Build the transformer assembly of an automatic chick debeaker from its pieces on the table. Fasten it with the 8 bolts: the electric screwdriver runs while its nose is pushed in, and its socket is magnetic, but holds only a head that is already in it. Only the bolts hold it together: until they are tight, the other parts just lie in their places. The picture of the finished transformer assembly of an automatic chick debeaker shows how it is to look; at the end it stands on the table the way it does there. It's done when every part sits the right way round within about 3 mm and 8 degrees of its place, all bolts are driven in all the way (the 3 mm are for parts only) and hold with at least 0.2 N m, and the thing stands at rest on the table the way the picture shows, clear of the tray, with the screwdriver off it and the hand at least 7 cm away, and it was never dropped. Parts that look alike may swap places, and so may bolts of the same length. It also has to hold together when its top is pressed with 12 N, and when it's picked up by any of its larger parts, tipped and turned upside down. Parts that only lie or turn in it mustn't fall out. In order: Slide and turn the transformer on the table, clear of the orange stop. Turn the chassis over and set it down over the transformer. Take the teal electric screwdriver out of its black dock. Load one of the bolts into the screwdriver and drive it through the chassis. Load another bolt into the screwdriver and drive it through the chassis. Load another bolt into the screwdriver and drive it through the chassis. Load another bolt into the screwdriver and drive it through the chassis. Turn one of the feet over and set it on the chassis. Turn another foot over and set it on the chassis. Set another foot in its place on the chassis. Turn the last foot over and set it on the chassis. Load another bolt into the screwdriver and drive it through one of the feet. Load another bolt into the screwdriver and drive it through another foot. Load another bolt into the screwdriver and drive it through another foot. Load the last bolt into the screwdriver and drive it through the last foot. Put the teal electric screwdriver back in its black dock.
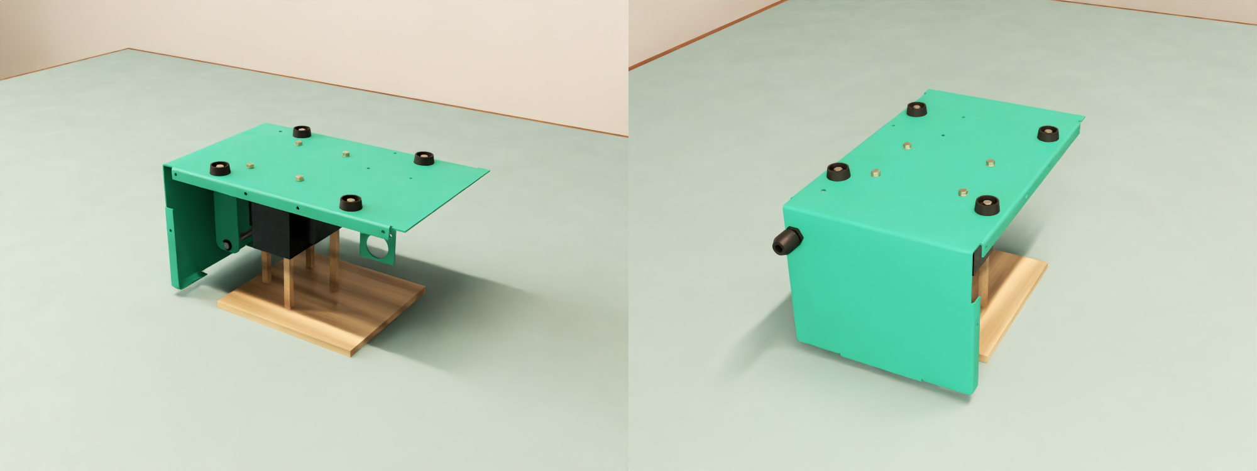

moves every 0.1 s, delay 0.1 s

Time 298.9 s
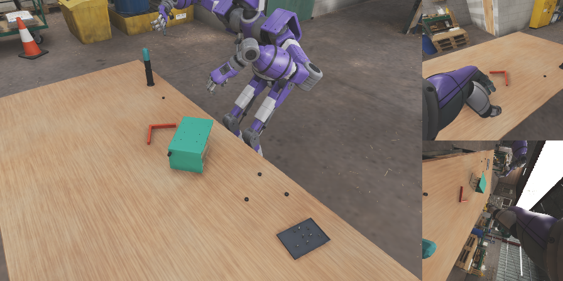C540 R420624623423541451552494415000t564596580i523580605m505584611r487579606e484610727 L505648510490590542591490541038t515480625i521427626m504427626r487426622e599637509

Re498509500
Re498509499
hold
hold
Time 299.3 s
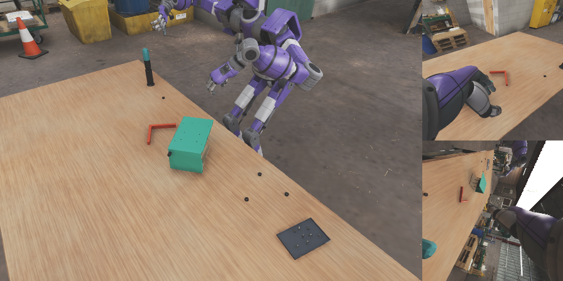C540 R420624622423541451552494415000t564596580i523580605m505584611r487579606e483614727 L505648510490590542591490541038t515480625i521427626m504427626r487426622e599637509

hold
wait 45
R501500499
R501501498501499501500
R501502496501498501500
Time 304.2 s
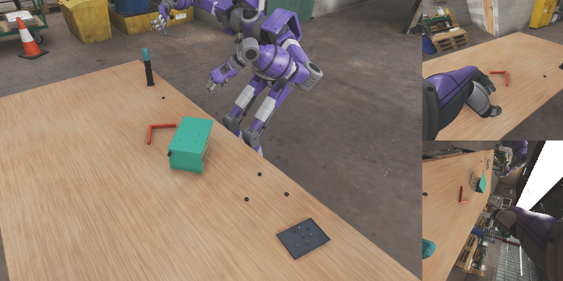C540 R420624622423541451552495415000t564596580i523580605m505584611r487579606e483615727 L505648510490590542591491541038t515480625i521427626m504427626r487426622e599637509

R502502493501498501500
R503503491501498501500
R504504490502497501500e493499495
R505505488502496501500
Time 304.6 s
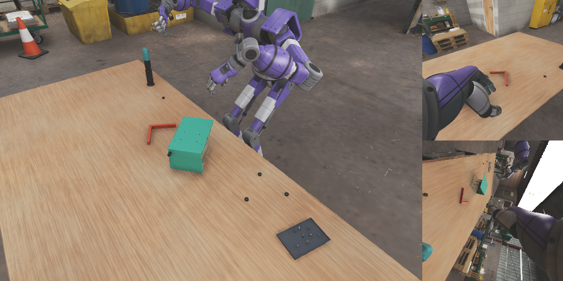C540 R421625619424541449555497416000t564596580i523580605m505584611r487579606e481616725 L505648510490590542591491541038t515480625i521427626m504427626r487426622e599637509

R505507486502495501500
R505508485502495501500
R506507486501496501500
R507509486500496500500
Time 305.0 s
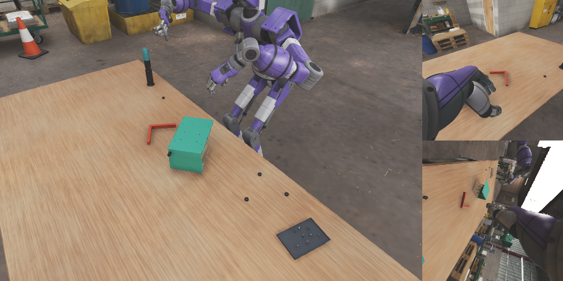C540 R423628613427541445560501420000t564596580i523580605m505584611r487579606e476617722 L505648510490590542591491541038t515480625i521427626m504427626r487426622e599636509

R507510486500495500500
R506510487500495500500
R505511489499496500500e493514494
R504512491498498500500e495519495 Le500500500
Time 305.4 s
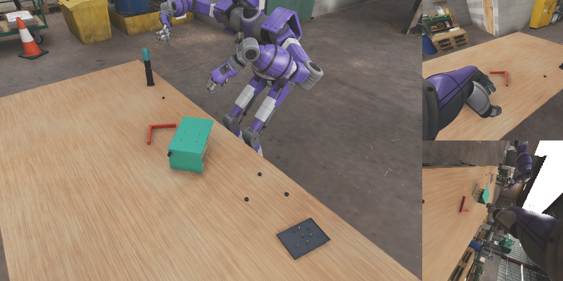C540 R426632607431541440566500425000t564596580i523580605m505584611r487579606e473620719 L505648510490590542591491541038t515480625i521427626m504427626r487426622e599636509

R503512494498499499500e497520496
R502513497498499499500e500520498 Le501496502
R500514500498500499500e503521499
R497516504498502499500e507522501 Le501497503
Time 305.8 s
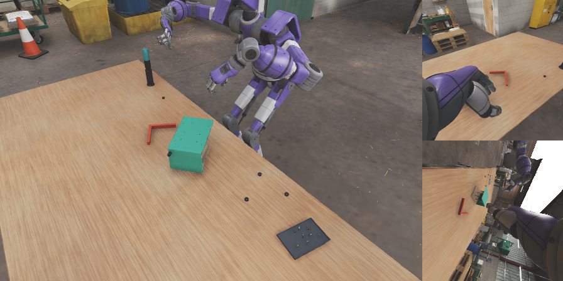C540 R427636604432539438567498426000t564596580i523580605m505584611r487579606e471627718 L505647510490590542591491541038t515480625i521427626m504427626r487426622e599637508

R495519508498503498500e508522503
R495513510498504498500
R495511512499504499500
R494511514499505499500e512514506
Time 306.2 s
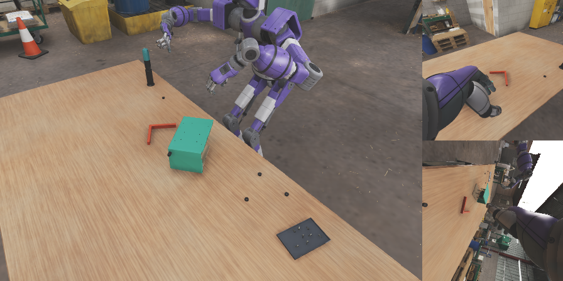C540 R425643608431539440563494423000t564596580i523580605m505584611r487579606e474636719 L505648510490590542591491541038t515480625i521427626m504427626r487426622e599636509

R492512516500505499500e513511507
R493511517501505500500e513508507
R494510516501505500500e512506507
R494509515501505500500e511505507
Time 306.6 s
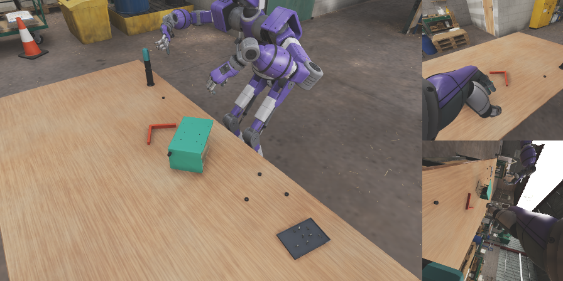C540 R422648616427540445558494419000t564596580i523580605m505584611r487579606e480641721 L505648510490590542591491541038t515480625i521427626m504427626r487426622e599636509

R495507514501504500500e509503506
R496506512501504500500
R497504509e506501504
R498502506500502500500
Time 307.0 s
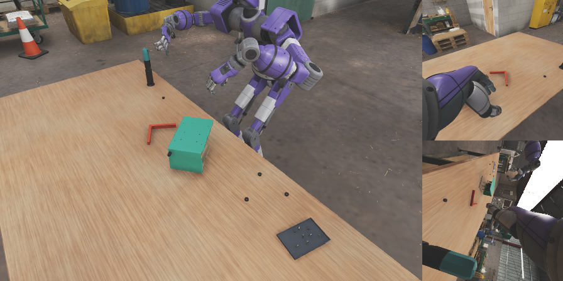C540 R420651621424541450553494415000t564596580i523580605m505584611r487579606e484643724 L505648510490590542591491541038t515480625i521427626m504427626r487426622e599636509

R499502503
R499501501
hold
hold
hold
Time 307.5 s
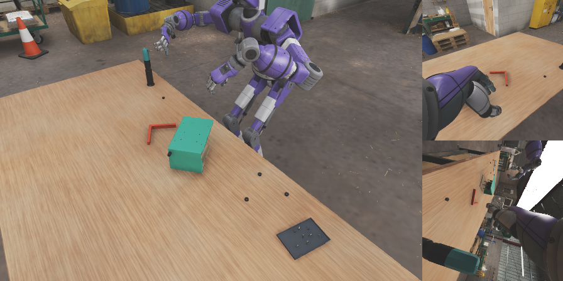C540 R420652623423541451552494415000t564596580i523580605m505584611r487579606e486644725 L505648510490590542591491541038t515480625i521427626m504427626r487426622e599636509

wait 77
Re501508497
Re502520493
Re502528489
Re502531486
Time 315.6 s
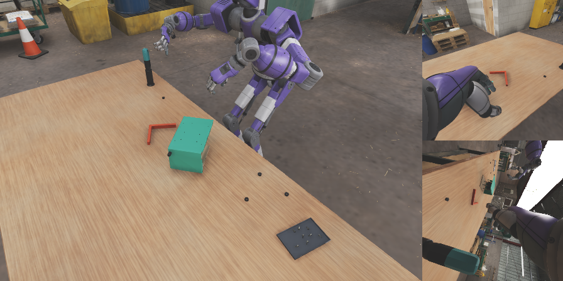C540 R420652623423541451552494415000t564596580i523580605m505584611r487579606e486648723 L505648510490590542591490541038t515480625i521427626m504427626r487426622e599636509

Re502531483
Re502531480
Re501524483
hold
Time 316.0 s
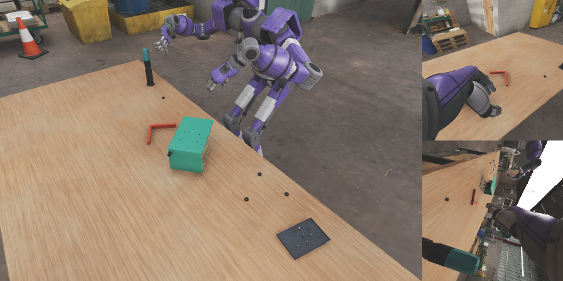C540 R420652623423540451552494415000t564596580i523580605m505584611r487579606e487661716 L505648510490590542591491541038t515480625i521427626m504427626r487426622e599636509

hold
hold
hold
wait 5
R498507501
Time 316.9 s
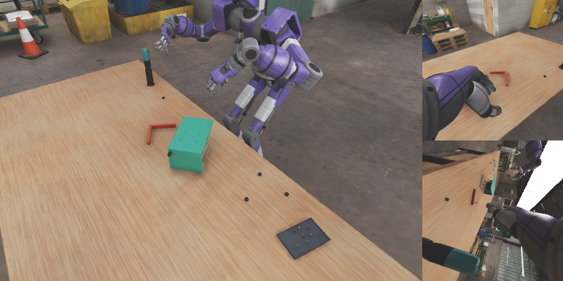C540 R420652623423541451552494415000t564596580i523580605m505584611r487579606e487664714 L505648510490590542591491541038t515480625i521427626m504427626r487426622e599636509

R493523502
R489534503
R486537503
R487534503
